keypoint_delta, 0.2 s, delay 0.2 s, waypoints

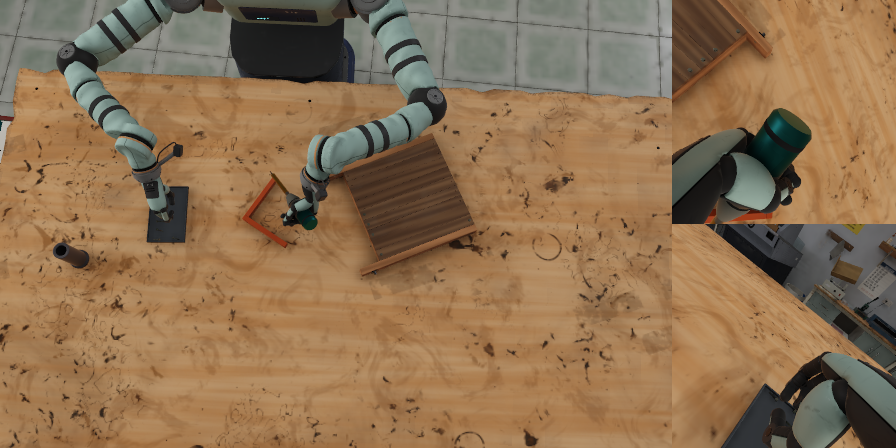R -392 1398 398, 18 98 -4, 0 -4 -100, 4, tips 15 27 90, 15 51 92, 6 36 62. L -108 1305 344, -82 32 -48, -43 -90 12, 0, tips 12 -43 100, 19 -40 102, 4 -31 96. Base. Camera 1466, 1 97 25, 100 -1 0

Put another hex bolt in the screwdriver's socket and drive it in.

R469520481465503508478504509t500500501i500500500m500500500 L521494495479505557478503548t504491497i498510495m500501499 B500500500
